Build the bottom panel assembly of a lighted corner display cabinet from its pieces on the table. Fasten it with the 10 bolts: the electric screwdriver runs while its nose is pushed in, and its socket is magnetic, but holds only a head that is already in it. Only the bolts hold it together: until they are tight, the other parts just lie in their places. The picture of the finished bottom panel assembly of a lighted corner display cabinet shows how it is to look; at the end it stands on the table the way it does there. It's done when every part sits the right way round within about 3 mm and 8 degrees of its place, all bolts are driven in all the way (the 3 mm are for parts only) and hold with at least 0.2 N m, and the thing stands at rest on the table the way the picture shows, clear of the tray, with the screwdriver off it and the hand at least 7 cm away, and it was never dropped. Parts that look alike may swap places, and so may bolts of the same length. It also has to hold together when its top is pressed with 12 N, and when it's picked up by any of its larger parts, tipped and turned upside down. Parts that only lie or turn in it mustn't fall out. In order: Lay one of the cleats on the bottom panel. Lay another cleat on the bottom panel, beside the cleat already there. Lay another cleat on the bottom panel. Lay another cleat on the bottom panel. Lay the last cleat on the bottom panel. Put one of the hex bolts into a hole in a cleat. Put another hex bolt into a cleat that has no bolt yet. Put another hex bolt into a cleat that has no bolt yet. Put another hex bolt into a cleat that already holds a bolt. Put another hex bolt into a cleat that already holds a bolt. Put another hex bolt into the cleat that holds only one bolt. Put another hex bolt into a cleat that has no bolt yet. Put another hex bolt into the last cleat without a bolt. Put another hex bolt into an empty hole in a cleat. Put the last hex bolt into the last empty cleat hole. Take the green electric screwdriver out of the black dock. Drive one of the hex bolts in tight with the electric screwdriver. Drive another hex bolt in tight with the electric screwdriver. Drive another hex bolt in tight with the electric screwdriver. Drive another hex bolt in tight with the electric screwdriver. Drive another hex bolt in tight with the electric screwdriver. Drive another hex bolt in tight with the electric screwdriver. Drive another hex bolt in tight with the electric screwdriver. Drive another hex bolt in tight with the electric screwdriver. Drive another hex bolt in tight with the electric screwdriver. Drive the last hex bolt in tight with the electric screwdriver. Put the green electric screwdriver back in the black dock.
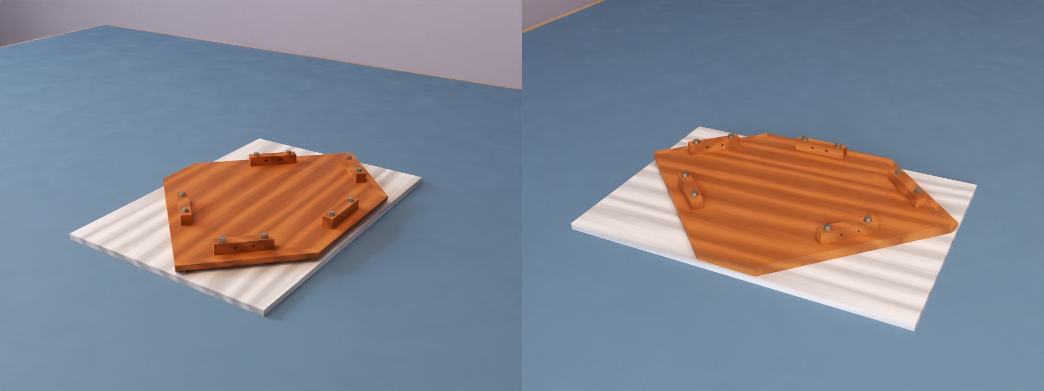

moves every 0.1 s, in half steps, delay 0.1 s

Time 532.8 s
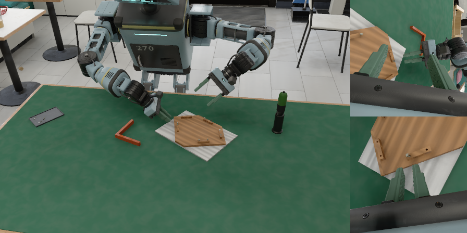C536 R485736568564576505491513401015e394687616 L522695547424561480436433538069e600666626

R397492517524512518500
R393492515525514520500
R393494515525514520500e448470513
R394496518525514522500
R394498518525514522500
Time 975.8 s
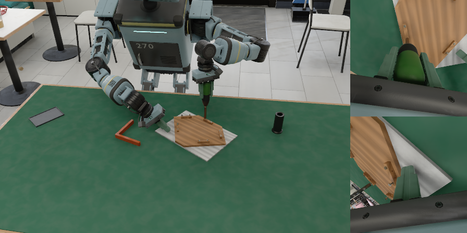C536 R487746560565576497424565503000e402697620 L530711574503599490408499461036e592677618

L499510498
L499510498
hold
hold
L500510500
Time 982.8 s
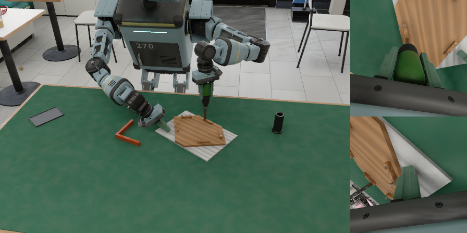C536 R487746560565576497424565503000e402697620 L530712574503599490408499461036e592677618

hold
hold
L501506498
L501502498500498500500
L500500500500496500500
L500498500500494500500
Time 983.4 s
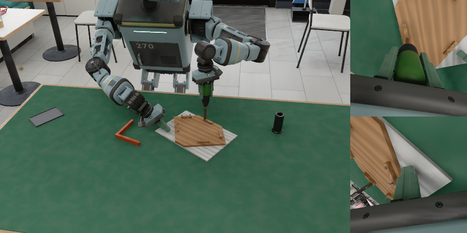C536 R487746560565576497424565503000e402697620 L530712574503599490408499461036e592677618

L500496500
L501492498
L501488498
L500486500
L500488500
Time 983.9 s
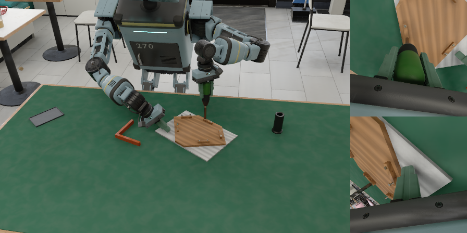C536 R487746560565576497424565503000e402697620 L530710574503599490409499458036e592677618

L500488500
L501490498
L501490498e502486499
hold
L500496500
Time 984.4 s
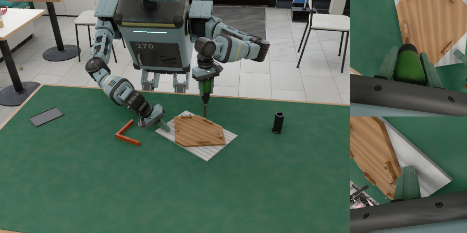C536 R487746560565576497424565503000e402697620 L530708574503599491409499458036e592675617

hold
hold
hold
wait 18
L496498499500502500500
L489496503500508500500
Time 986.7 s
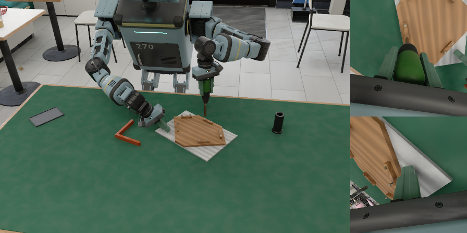C536 R487746560565576497424565503000e402697619 L530707574503599490409499458036e592675617

L477494508500516500500
L462494514500526500500e484488483
L453494517501532498500e481482480
L450494518501534498500
L450498518500534500500e477486478
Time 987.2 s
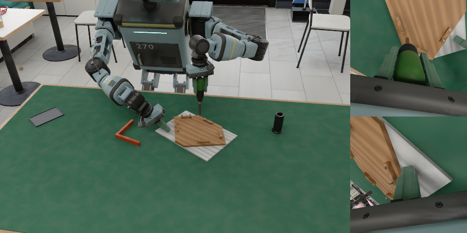C536 R487746560564576497424565503000e402697620 L522706577503599490403500476036e588673613

L457504516500530500500e481484482
R499514502 L467504513500524500500
L481506507500512500500
R500512500 L493508502500504500500
hold
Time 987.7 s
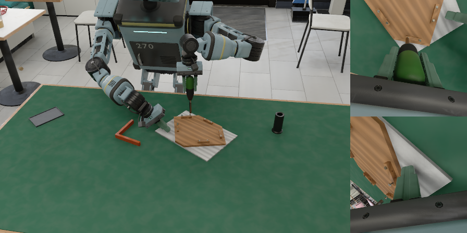C536 R487746560565576497424565503000e402697620 L512707581501599489400501500036e583671609

L500500500
hold
hold
hold
hold
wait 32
